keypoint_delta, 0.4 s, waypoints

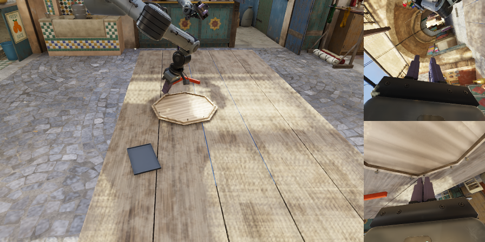R -82 536 1140, -41 89 19, -54 -7 -84, 6. L 118 184 1422, 4 -21 -98, 60 79 -14, 27. Base. Camera 595, 0 54 84, 100 -1 0

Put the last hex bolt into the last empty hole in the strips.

R500504499496500495503501505 L500500500
